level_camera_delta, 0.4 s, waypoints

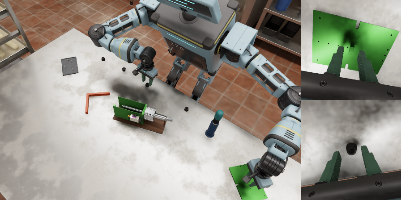R 4 1035 880, 0 100 -1, -79 0 62, 40. L 471 1033 306, 0 100 0, -21 0 98, 28. Base. Camera 1074, 2 81 58, 100 -2 0

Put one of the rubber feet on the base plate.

R501518501500500500500 L500519501500500500472 B500500500
